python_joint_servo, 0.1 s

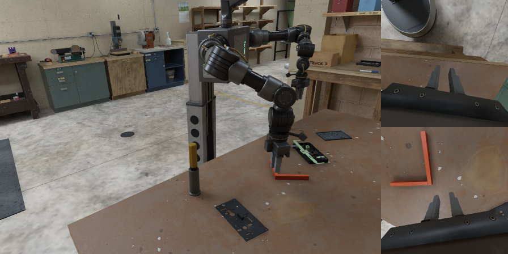R joints 93 64 -121 88 -62 4 81, 461 -537 86, -1 2 -100, 55 -84 -2, 24. L joints 95 36 -111 120 -72 -6 140, 440 240 141, 0 -1 -100, 53 85 0, 22. Torso joints 760. Base. Camera 598 -1422 624, -45 80 -39, 88 48 -5
right.servo_j([1.631, 1.119, -2.119, 1.535, -1.076, 0.065, 1.415])
right.gripper.move(0.024)
left.servo_j([1.653, 0.626, -1.941, 2.087, -1.251, -0.097, 2.440])
left.gripper.move(0.022)
torso.move(0.760)
base.move(0.000, 0.000, 0.000)

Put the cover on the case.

right.servo_j([1.616, 1.188, -2.099, 1.414, -1.091, 0.115, 1.549])
left.servo_j([1.659, 0.626, -1.939, 2.091, -1.254, -0.091, 2.445])
torso.move(0.758)
